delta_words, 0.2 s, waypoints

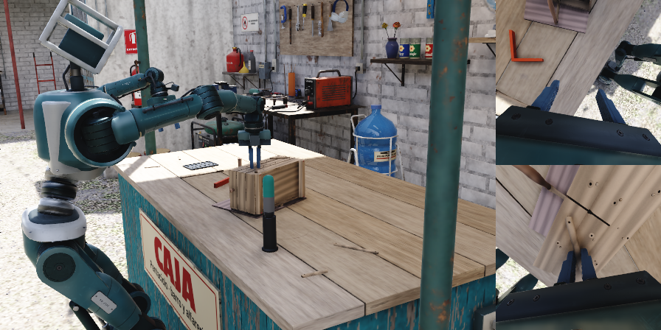R 11 433 1750, 0 100 0, 100 0 3, 12. L -318 327 1975, 24 94 -24, -71 0 -71, 70. Base. Camera 599, -1 24 97, 100 3 0

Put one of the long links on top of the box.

R right 1 down 1 near 1 tipaway 0 open 7 L right 1 tipaway 0 B500500500
